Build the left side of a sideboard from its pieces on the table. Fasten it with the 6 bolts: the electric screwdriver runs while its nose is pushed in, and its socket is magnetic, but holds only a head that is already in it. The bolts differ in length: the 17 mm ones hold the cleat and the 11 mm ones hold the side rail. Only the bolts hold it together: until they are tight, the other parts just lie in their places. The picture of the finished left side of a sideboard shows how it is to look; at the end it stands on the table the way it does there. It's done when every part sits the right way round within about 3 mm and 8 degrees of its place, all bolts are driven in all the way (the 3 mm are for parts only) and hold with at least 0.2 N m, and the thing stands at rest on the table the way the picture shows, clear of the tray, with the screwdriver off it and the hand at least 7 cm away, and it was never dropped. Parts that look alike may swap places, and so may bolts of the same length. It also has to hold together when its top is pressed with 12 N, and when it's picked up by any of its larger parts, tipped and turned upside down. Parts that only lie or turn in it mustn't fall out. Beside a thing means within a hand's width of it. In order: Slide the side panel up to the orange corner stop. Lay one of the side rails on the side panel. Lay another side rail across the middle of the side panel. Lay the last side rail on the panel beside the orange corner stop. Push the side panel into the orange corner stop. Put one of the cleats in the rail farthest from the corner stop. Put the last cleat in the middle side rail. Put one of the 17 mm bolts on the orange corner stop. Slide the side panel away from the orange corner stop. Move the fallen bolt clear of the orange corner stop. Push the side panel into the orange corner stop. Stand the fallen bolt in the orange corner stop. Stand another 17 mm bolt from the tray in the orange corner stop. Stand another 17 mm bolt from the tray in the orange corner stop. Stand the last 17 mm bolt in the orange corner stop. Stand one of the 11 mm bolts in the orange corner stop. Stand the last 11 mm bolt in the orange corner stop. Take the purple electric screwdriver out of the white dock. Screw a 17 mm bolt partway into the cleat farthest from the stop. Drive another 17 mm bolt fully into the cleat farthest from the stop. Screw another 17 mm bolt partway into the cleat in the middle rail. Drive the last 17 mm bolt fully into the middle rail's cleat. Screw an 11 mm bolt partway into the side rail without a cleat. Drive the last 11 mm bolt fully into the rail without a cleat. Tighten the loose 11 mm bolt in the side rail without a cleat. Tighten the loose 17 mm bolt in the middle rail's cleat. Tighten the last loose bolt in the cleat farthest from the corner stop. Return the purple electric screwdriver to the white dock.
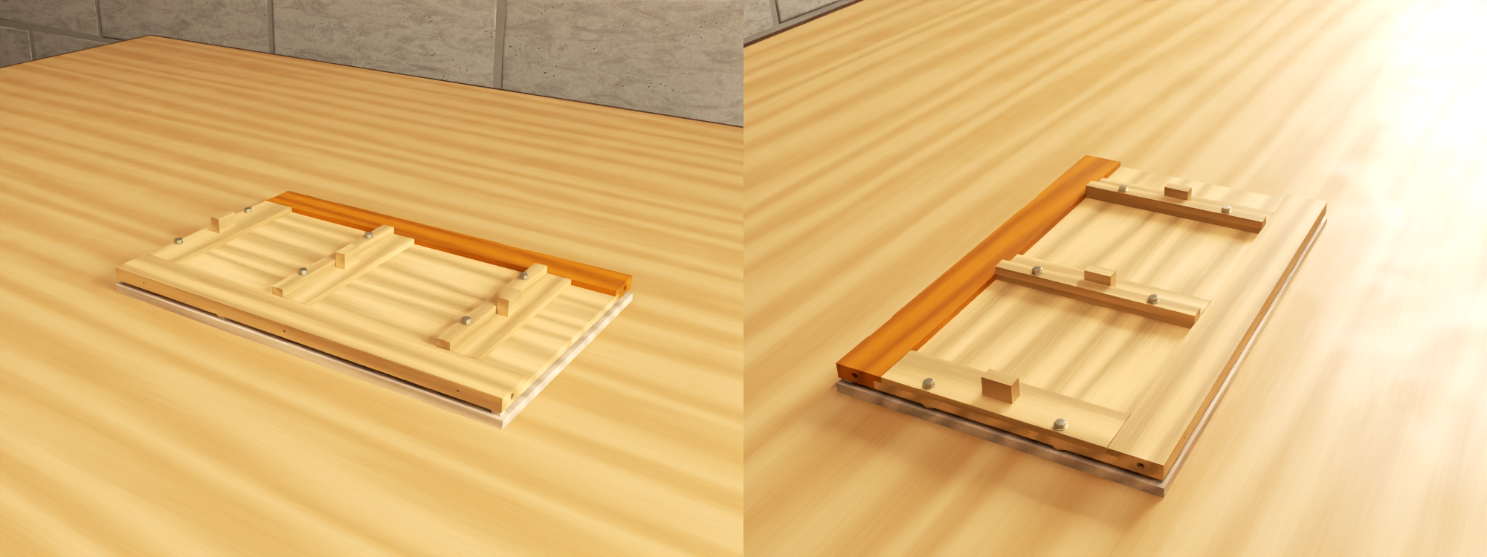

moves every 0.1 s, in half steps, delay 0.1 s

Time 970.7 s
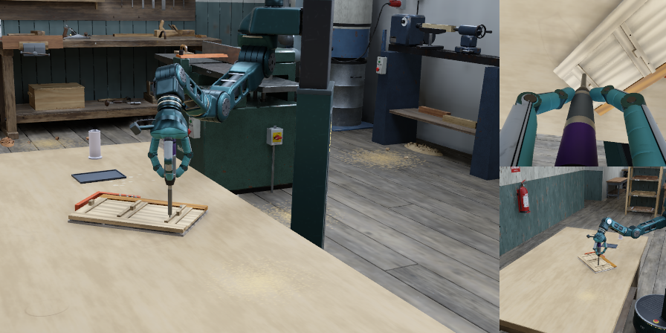C515 R453613659502600495496505600023t500479651i517510651m484509650e475583734

Rt502524487i477476481m515487490
Rt502524487i477476481m515487490
Rt502523488i477476481m516487490
R502514500t502523488i477476481m516487490
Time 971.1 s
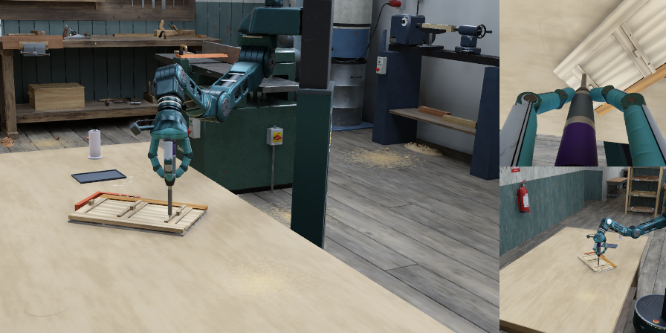C515 R453613659502600495496505600023t500479651i517510650m484510650e475583734

Rt502523487i477476481m516487490
Rt502524487i477476481m515487490
Rt502524487i477476481m515487490
R500514502t502523487i477476481m515487490
